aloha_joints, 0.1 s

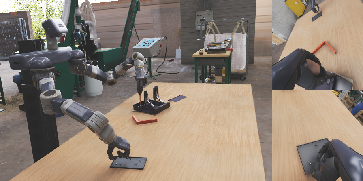R joints 48 79 -84 18 114 -83 -74, 564 -473 32, -19 8 -98, 73 68 -9, 3, tips 18 34 107, 19 59 108, 7 44 74, -10 40 66, -22 39 60. L joints 53 67 -52 82 88 -99 -48, 501 264 166, 0 2 -100, -35 94 2, 27, tips 15 -27 124, 23 -69 125, 6 -69 125, -10 -43 56, -22 -42 51. Torso joints 481. Base. Camera 914 -1442 580, -24 94 -23, 97 23 -6
[0.933, 1.174, -0.902, 1.433, 1.529, -1.720, -0.837, 0.28, 0.015, -0.027, 0.124, 0.023, -0.069, 0.125, 0.006, -0.069, 0.125, -0.010, -0.043, 0.056, -0.022, -0.042, 0.051, 0.841, 1.384, -1.458, 0.307, 1.997, -1.441, -1.290, 0.03, 0.018, 0.034, 0.107, 0.019, 0.059, 0.108, 0.007, 0.044, 0.074, -0.010, 0.040, 0.066, -0.022, 0.039, 0.060, 0.481, 0.000, 0.000, 0.000]

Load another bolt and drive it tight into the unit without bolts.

[0.934, 1.174, -0.902, 1.434, 1.529, -1.721, -0.836, 0.13, 0.016, -0.045, 0.118, 0.022, -0.059, 0.123, 0.006, -0.060, 0.122, -0.011, -0.042, 0.056, -0.021, -0.042, 0.051, 0.842, 1.383, -1.458, 0.309, 1.997, -1.441, -1.290, 0.03, 0.018, 0.034, 0.107, 0.018, 0.059, 0.108, 0.007, 0.044, 0.074, -0.010, 0.040, 0.066, -0.021, 0.039, 0.060, 0.481, 0.000, 0.000, 0.000]
